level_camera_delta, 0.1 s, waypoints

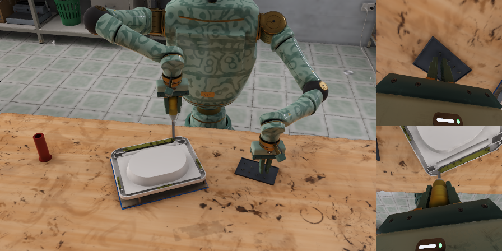R -56 739 1080, -1 100 4, -99 0 -14, 33. L 278 902 930, 1 100 0, -100 1 -6, 10. Base. Camera 937, 0 60 80, 100 0 0

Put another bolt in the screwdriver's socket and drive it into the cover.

R498499505496500499467 L500500500500498500501 B500500500
